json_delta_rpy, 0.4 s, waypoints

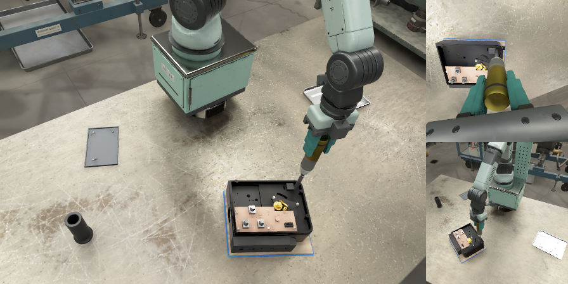R 468 0 244, 7 -4 -100, 34 94 -1, 33. Camera 662 -489 829, -46 40 -80, 57 82 8

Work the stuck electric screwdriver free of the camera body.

{"arm": {"position": {"x": 0.0, "y": -2.1, "z": -7.5}, "rotation": {"roll": 0.5, "pitch": 0.3, "yaw": 0.0}, "grip": 0.00}}
